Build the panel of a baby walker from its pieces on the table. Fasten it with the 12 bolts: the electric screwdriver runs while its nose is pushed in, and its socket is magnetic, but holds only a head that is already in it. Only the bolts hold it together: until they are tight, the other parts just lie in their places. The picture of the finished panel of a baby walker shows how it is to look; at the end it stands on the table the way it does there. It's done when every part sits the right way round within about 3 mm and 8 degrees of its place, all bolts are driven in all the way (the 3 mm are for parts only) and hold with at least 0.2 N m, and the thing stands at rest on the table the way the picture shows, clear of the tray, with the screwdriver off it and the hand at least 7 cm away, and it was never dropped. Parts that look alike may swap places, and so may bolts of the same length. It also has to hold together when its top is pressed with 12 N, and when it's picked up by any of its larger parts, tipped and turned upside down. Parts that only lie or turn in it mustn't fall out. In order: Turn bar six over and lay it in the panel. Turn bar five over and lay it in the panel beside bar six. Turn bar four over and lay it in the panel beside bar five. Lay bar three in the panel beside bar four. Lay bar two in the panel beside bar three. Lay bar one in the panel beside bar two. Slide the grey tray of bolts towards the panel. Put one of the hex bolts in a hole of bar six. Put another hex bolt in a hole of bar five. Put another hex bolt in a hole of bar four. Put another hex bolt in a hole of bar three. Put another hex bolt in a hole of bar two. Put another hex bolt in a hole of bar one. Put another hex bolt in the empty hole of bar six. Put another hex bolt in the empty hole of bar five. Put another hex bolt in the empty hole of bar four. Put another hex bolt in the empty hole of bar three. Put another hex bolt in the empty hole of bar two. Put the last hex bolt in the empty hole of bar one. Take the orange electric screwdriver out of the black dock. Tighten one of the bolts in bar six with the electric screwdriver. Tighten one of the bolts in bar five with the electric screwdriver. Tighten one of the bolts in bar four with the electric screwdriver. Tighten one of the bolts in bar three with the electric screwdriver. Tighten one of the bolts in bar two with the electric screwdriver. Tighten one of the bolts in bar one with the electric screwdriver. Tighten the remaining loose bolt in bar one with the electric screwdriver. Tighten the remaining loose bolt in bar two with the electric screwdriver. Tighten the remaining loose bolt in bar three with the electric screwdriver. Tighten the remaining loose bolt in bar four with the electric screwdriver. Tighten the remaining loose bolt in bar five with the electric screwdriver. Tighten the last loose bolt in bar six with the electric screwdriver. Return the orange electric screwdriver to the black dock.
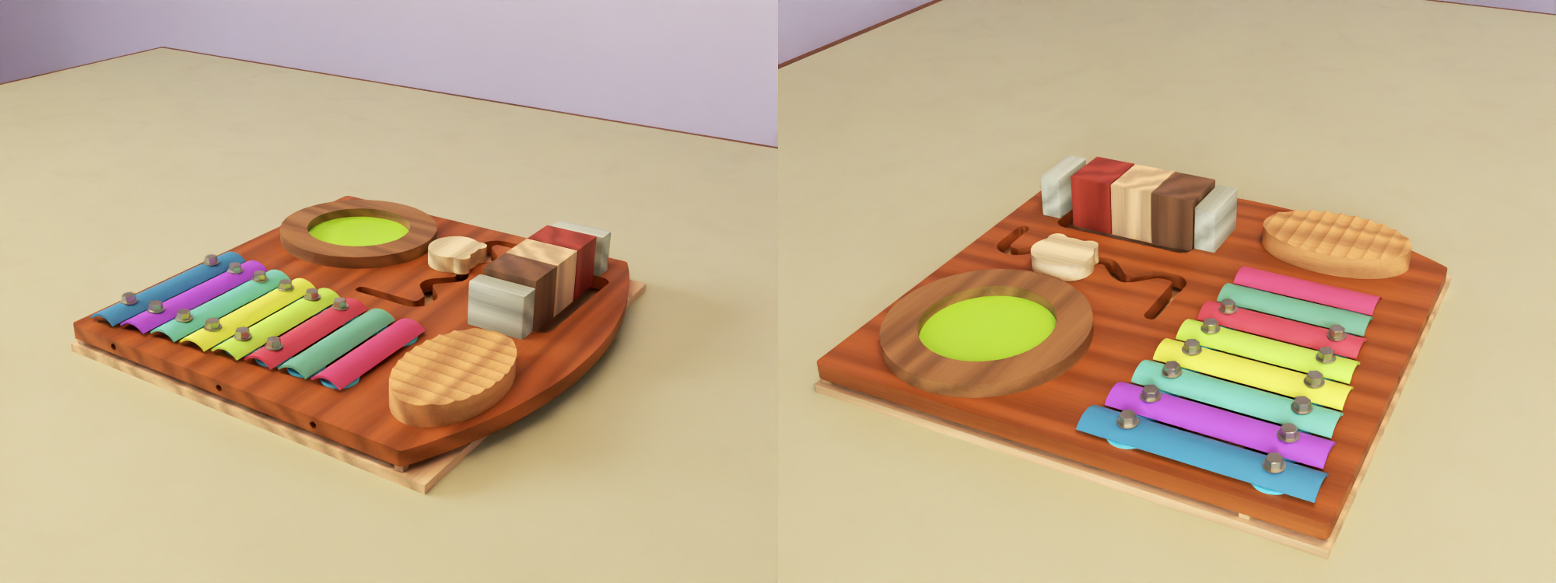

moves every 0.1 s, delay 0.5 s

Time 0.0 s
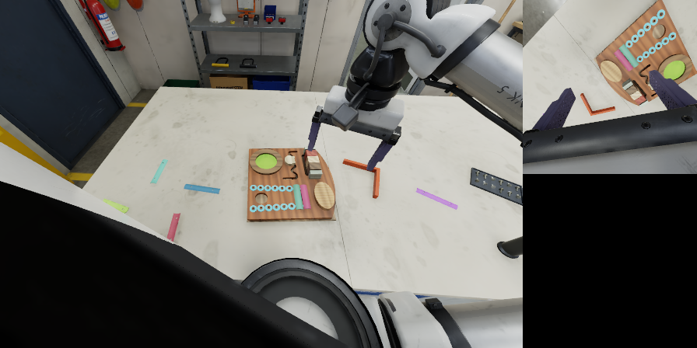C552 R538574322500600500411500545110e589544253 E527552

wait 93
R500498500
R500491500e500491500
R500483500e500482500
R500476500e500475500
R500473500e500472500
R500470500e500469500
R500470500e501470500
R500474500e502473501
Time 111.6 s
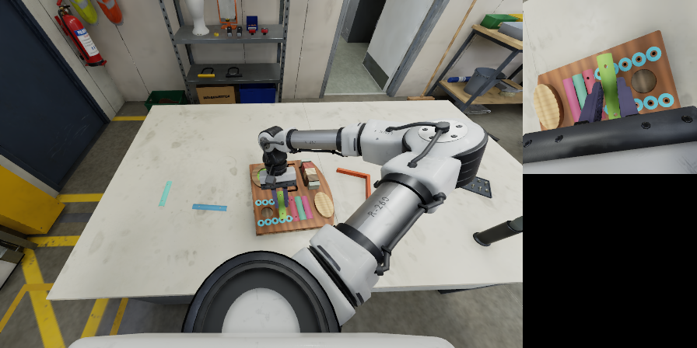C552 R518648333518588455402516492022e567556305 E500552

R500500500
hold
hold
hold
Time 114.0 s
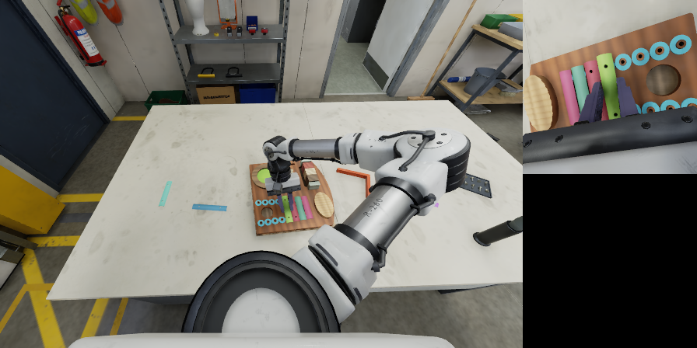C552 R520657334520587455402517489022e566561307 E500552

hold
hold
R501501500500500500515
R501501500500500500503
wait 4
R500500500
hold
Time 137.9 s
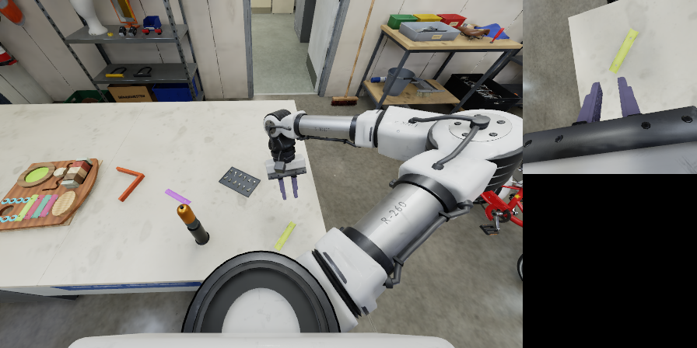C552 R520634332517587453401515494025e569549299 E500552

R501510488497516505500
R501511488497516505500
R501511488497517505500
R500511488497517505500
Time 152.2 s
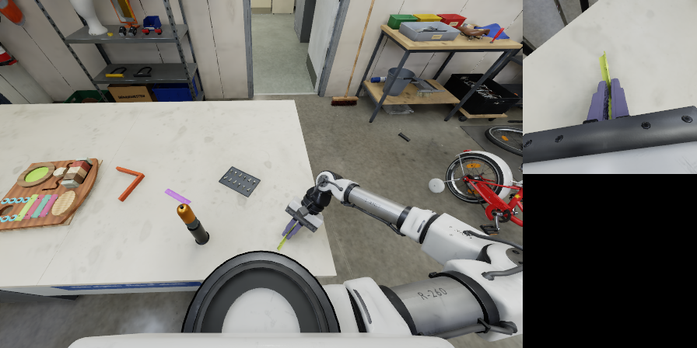C552 R518661312445575464422470555005e587579260 E500552

R505502497505500506500
R504502497504500505509
R503501497
R505502496500500500509
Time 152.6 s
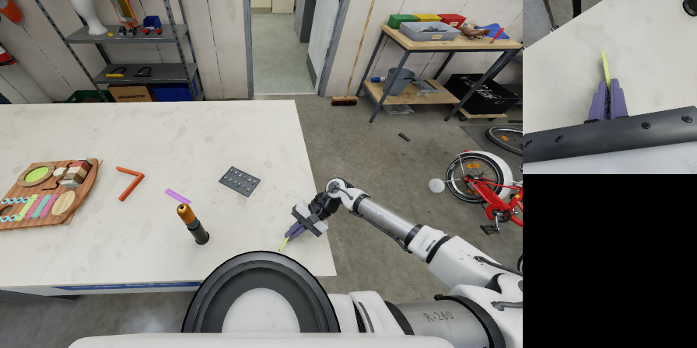C552 R519662311436571469427457552005e587585251 E500552

R504502496
R505503496498499497509
R504503497494499491500
R504505497490500486510
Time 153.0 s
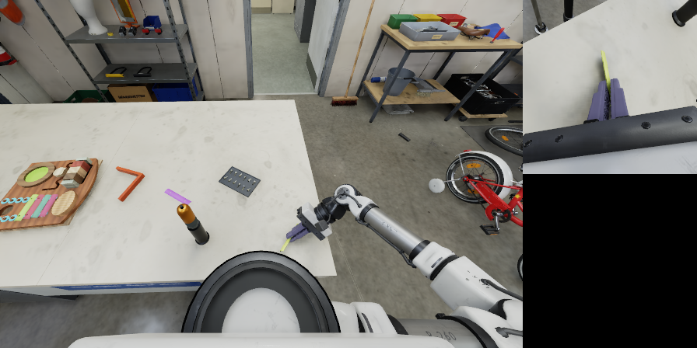C552 R520661310430566474431446549010e586588245 E500552

R504505497489500483500
R505505497488500482500e500473533
R504505498488499482500
R502504499489500483500
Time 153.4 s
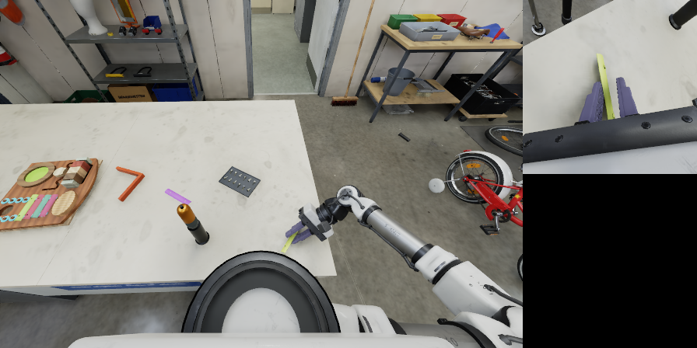C552 R521661309431567473431448550023e587586247 E500552

R501504499489500484500
R502503499490500486500
R501501499494500491500
hold
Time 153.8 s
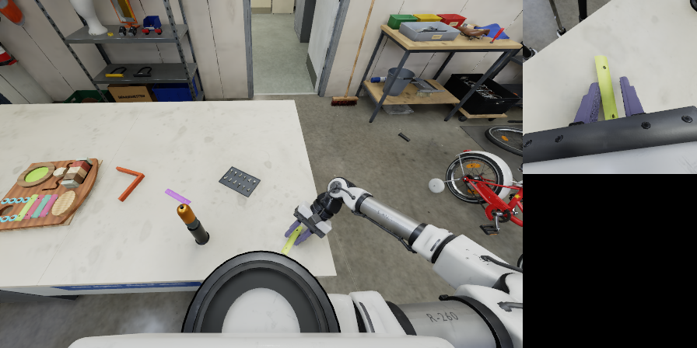C552 R522663309447576462422473556032e587578260 E500552

hold
hold
hold
hold
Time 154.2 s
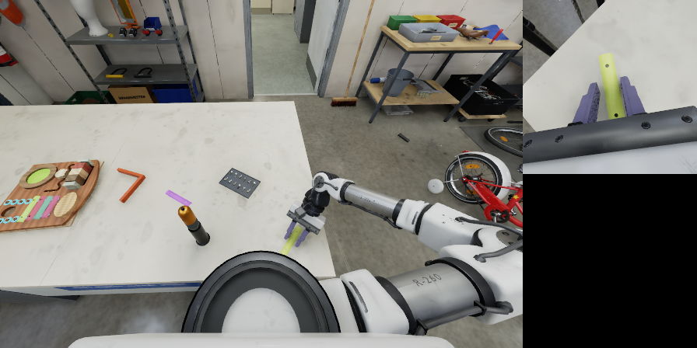C552 R523665308463579451419499558032e585573272 E500552

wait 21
R500501501
R499501501
R499501500
R499501500
R500501500500500500484
hold
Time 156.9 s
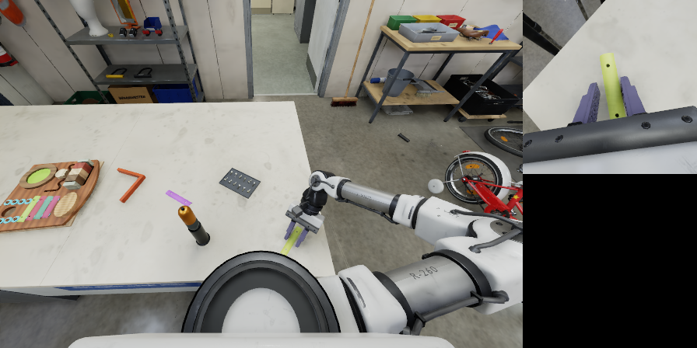C552 R523665308464579450419500558032e585573272 E500552

hold
hold
hold
hold
R500501500500500500494
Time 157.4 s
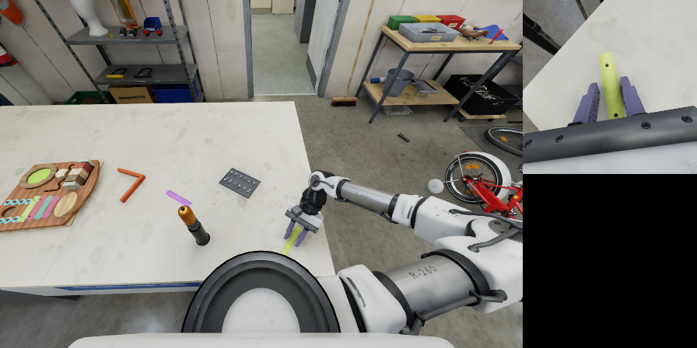C552 R522665309464579450419500558032e585573272 E500552

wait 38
R499495500
R499487501
R499476502
R500468502
R501459500
R502452499
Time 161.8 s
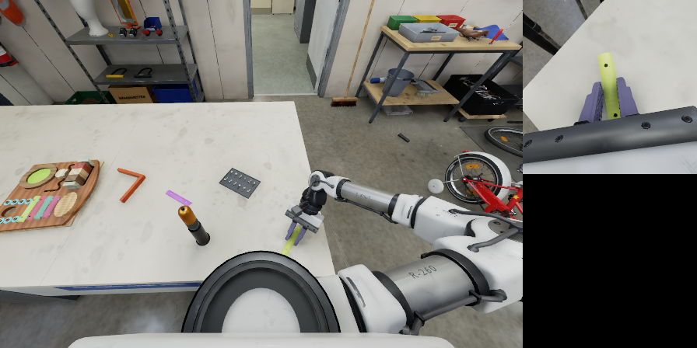C552 R522665309464579450419500558021e585573272 E500552

R500447500
R498444500
R497442499e493467487
R498442498e496479484
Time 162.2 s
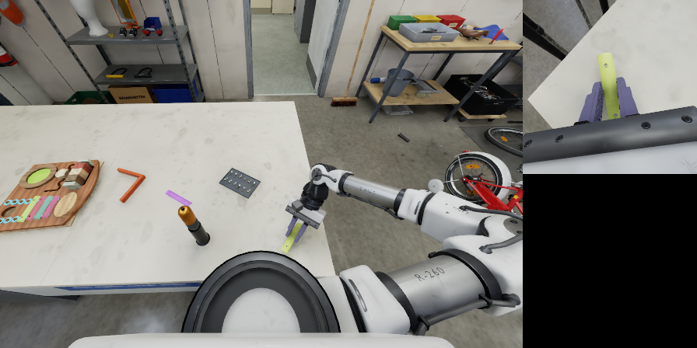C552 R522654309465579450419500558021e585565269 E500552

R500442498e498487484
R502444498
R501447498
R500451497e499496491
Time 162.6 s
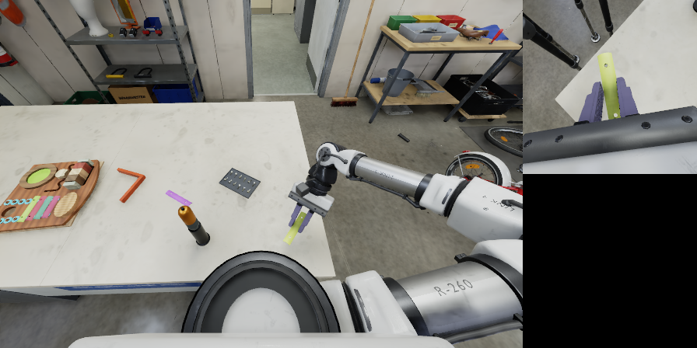C552 R522632309465580451419500558021e583552263 E500552

R500461498
R502474499
R501486501
hold
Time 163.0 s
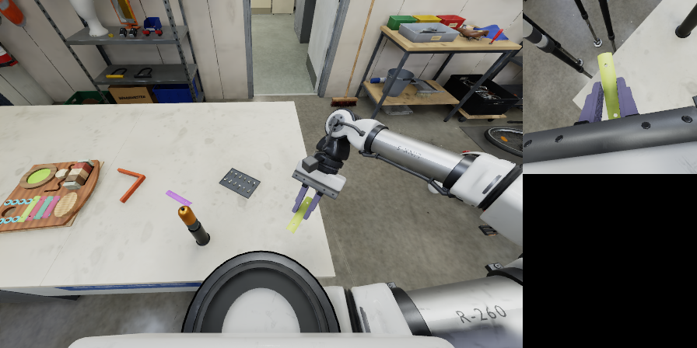C552 R522606308465579451419500558021e581545257 E500552

hold
hold
hold
hold
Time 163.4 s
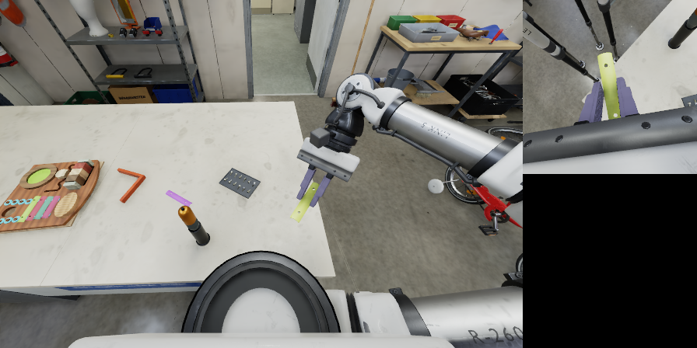C552 R522594307464579451419500558021e581544255 E500552

B500502500
B500504500
B500506500
B500509500
B500511500
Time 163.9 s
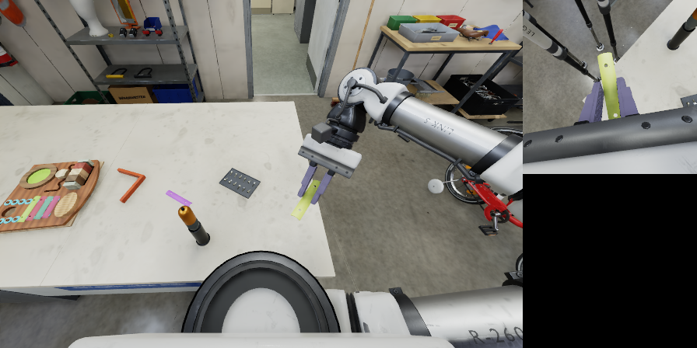C552 R522594308464579450419500558021e581544255 E500552

B499514500
B499516500
B499519500
B500521500
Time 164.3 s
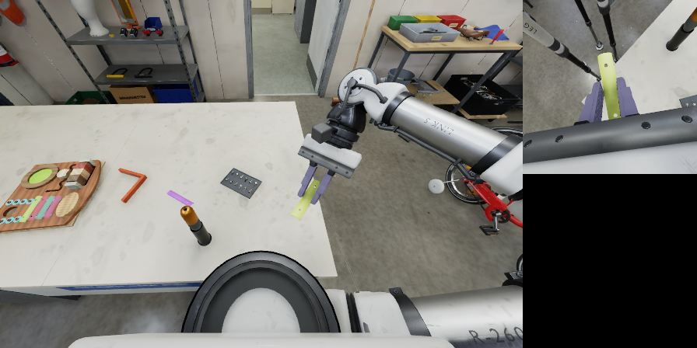C552 R522594308464579450419500558021e581544255 E500552

R500500500 B500523500
B500525499
B499527499
B499529500
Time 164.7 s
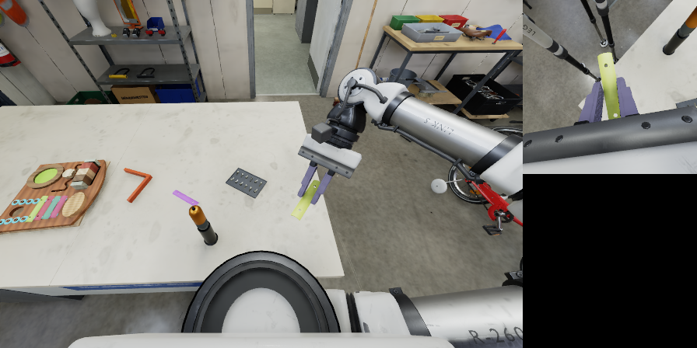C552 R522594308464579450419500558021e581544255 E500552

B499531500
B499533500
B499535500
B499537500
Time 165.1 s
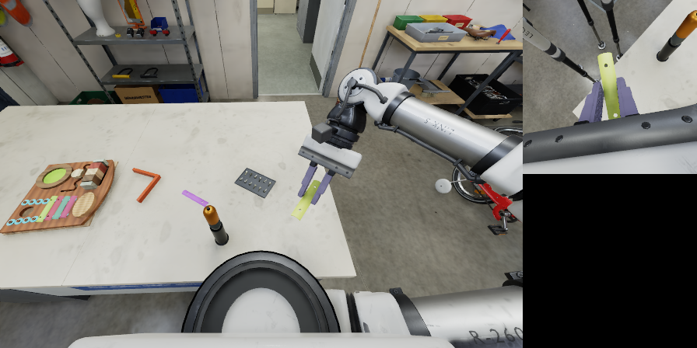C552 R522594308464579450419500558021e581544255 E500552

B499538500
B499539499
B499541499
B499542500
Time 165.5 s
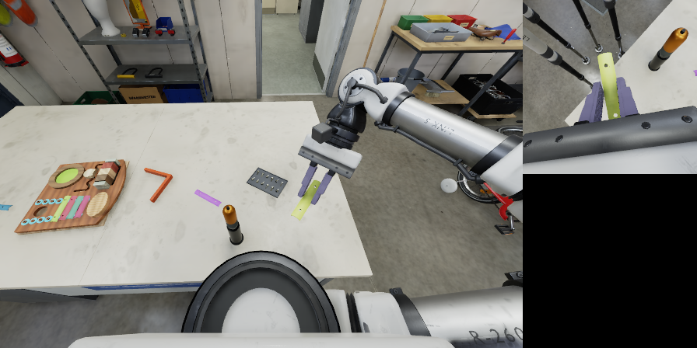C552 R522594308464579450419500558021e581544255 E500552

B499544500
B499544500
B499545499
B499546500
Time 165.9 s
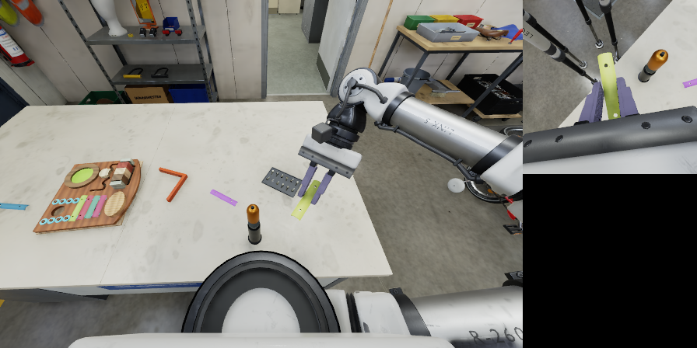C552 R522594308464579450419500558021e581544255 E500552

B499547500
B499547500
B499548499
B499548499
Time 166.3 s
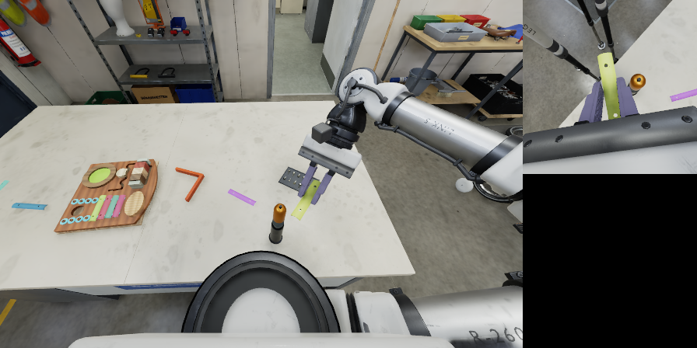C552 R522594308464579450419500558021e581544255 E500552

B499548500
B498548500
B498548500
B499548500
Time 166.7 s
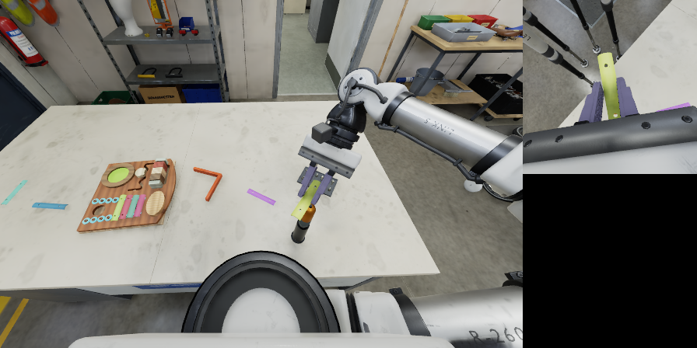C552 R522594308464579450419500558021e583544255 E500552

B499548500
B499547499
B499546499
B499545500
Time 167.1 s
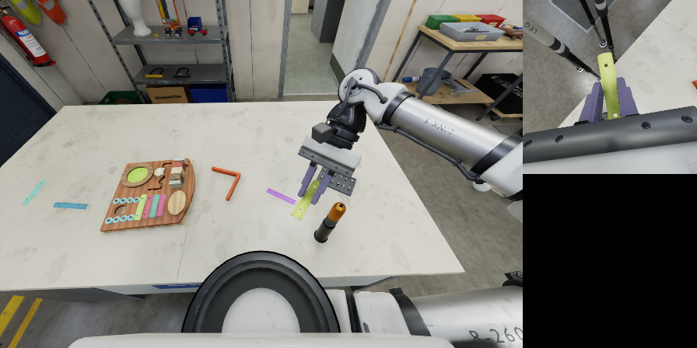C552 R522594308464579450419500558021e581544255 E500552

B499545500
B499544500
B499543499
B499541500
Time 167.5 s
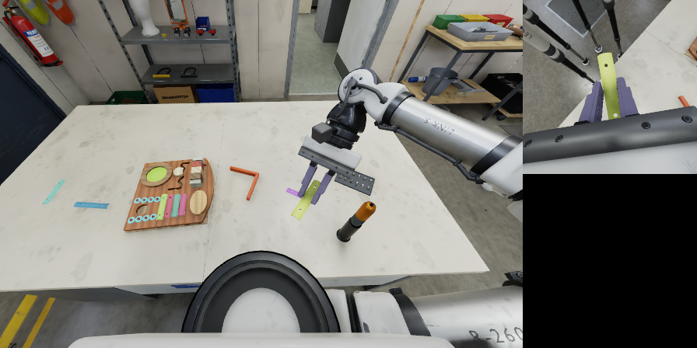C552 R522594308464579450419500558021e583544255 E500552

B499540500
B499538500
B499537499
B499535500
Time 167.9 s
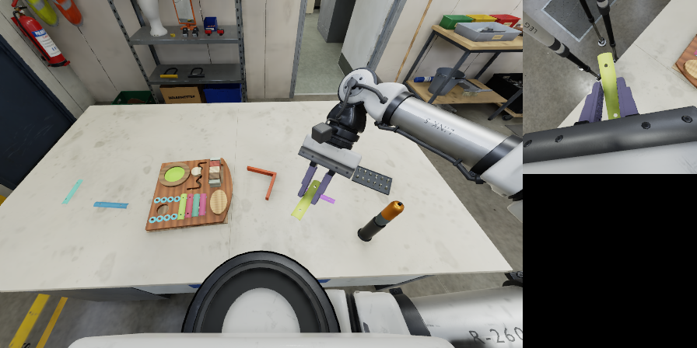C552 R522594308464579450419500558021e581544255 E500552

B499534500
B499532500
B499530499
B499528500
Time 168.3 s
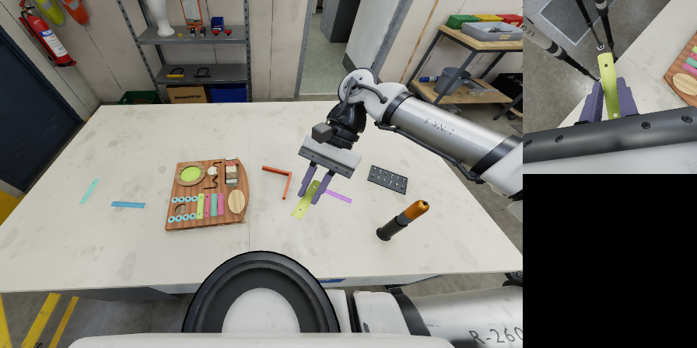C552 R522594308464579450419500558021e581544255 E500552

B500526500
B500523500
B500521500
B499519500
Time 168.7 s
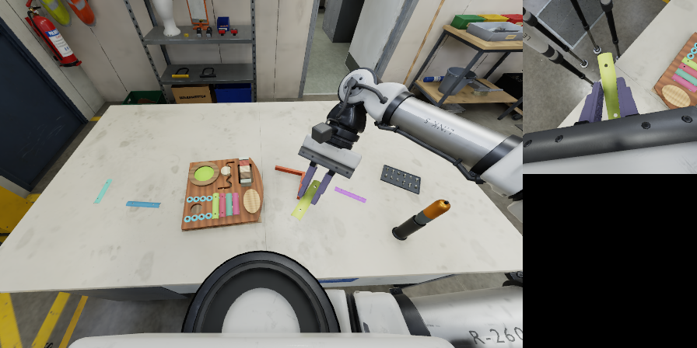C552 R522594308464579450419500558021e581544255 E500552

B499517500
B500515500
B500512500
B500509499
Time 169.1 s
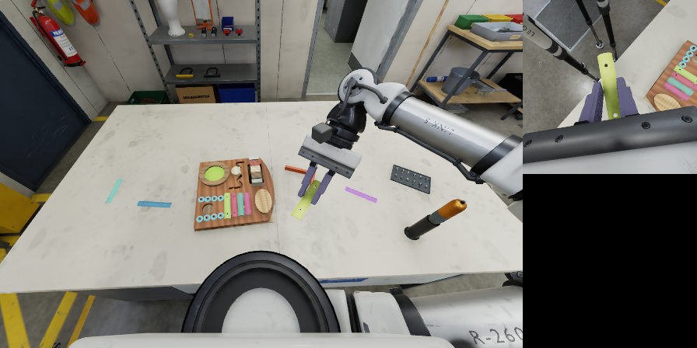C552 R522594308464579450419500558021e581544255 E500552

B500507500
B500505500
hold
hold
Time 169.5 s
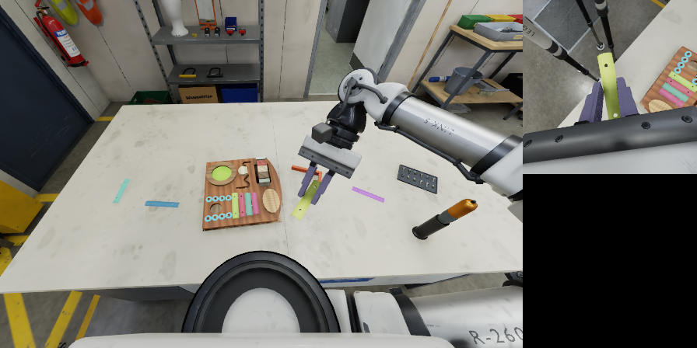C552 R522594308464579450419500558021e581544255 E500552

hold
hold
hold
hold
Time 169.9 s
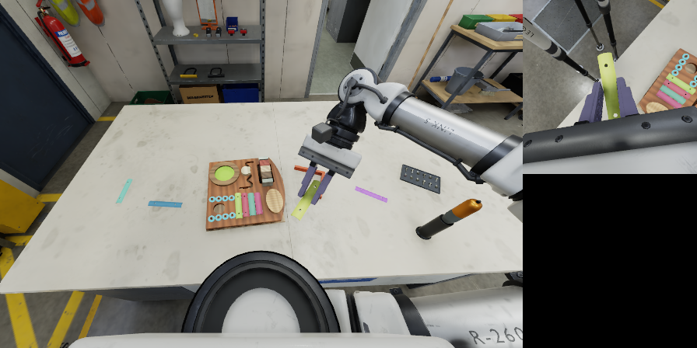C552 R522594308464579450419500558021e581544255 E500552

hold
hold
hold
hold
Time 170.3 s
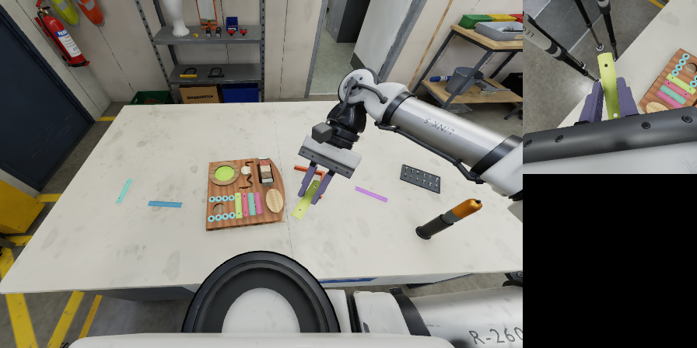C552 R522594308464579450419500558021e581544255 E500552

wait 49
R497503502500499500500
R493509505500497499500
R485517509500494498500
R477523513499491498500
R472528516499489498500e493507550
R469531517500487497500
R467534518500487497500
R467536519500487497500
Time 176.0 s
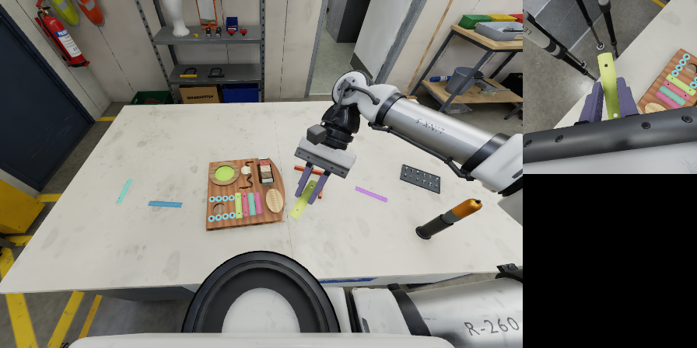C552 R519597310468579449416501555021e581545261 E500552

R467537520500487497500e475516559
R466535521500486497500
R465533521500486497500
R465534521500487497500
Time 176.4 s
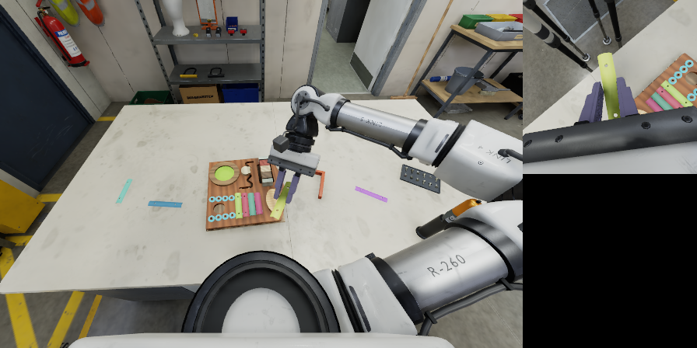C552 R507610317481580443408506539021e577549284 E500552

R466535520500487497500
R467534520500487497500
R468533520500487497500
R467533519500487498500e452519533
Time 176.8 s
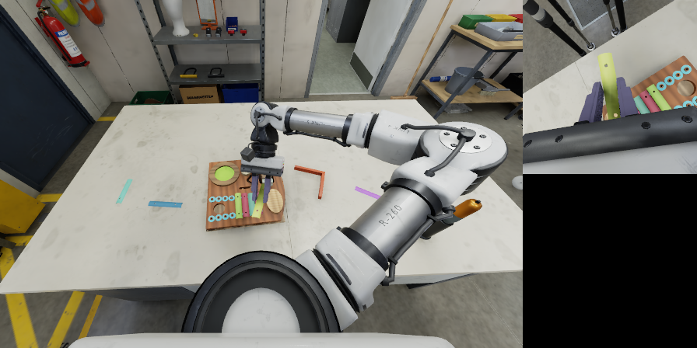C552 R493625326496579439402510520021e565557308 E500552

R472533516500489498500
R481532510501492499500
R490528505501496499500
R496521502
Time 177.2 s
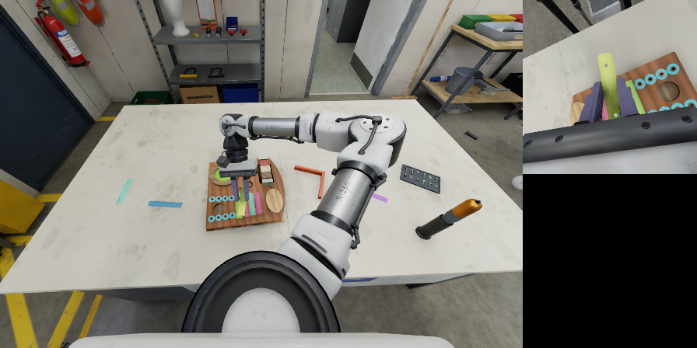C552 R477641335513578439401515498021e547567327 E500552

R498513502
hold
R500501500
hold
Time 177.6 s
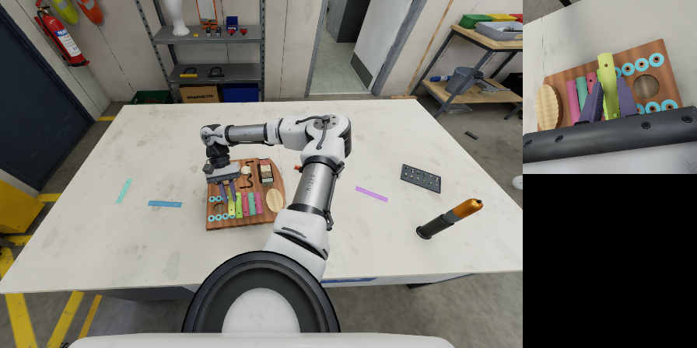C552 R470652339521578441402517489021e533574335 E500552

hold
hold
hold
hold
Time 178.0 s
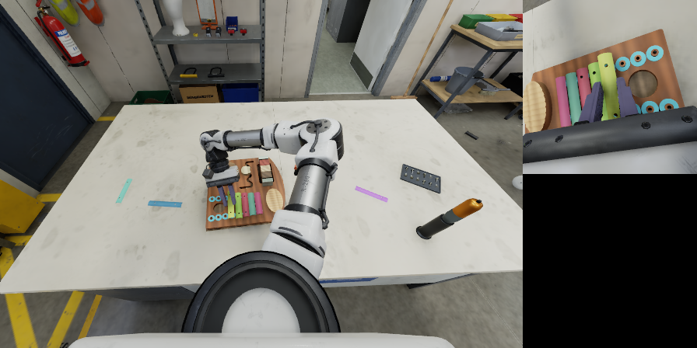C552 R469656339521578441402517489021e532576335 E500552

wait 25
R500501500
R501504500499500500500
R501506500
R501507500
R501506500
R500504500
R500502500
hold
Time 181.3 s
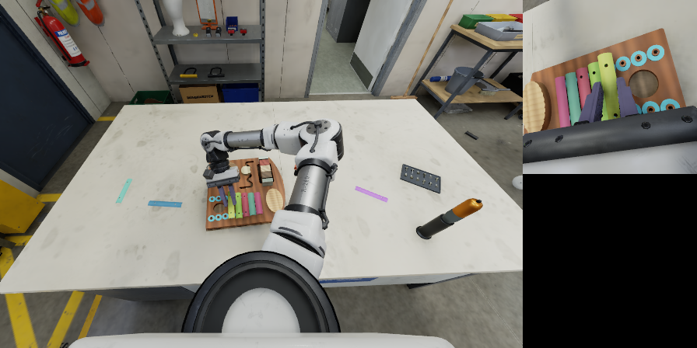C552 R470657339521578440402517488021e531578335 E500552

hold
hold
hold
R500500500500500500515
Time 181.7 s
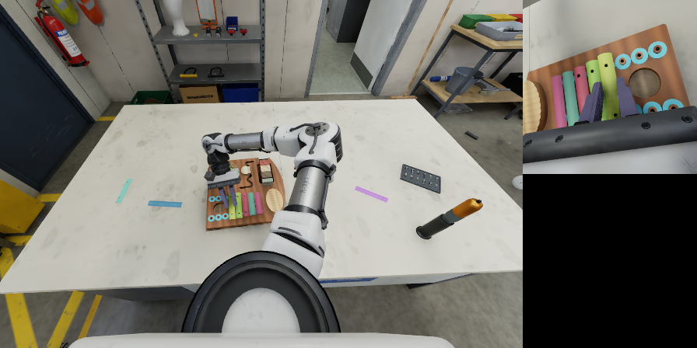C552 R470659339521578440402517488021e531579335 E500552

R500500500500500500503
hold
hold
hold
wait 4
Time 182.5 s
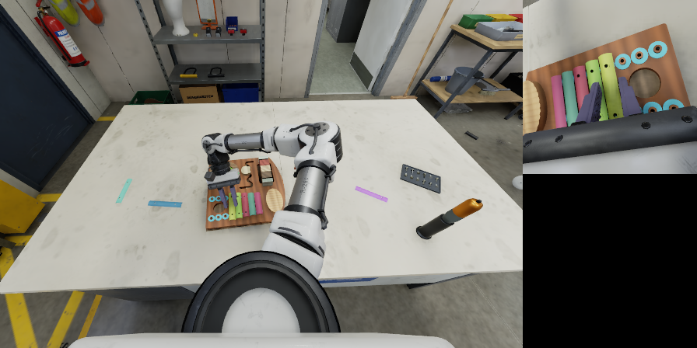C552 R470659339521578441402517488027e531579335 E500552

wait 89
R500496499
R500490499
R500482499
R498476500500502501500
R491478501500507502500
R482486501501513503500
R476495501501517503500
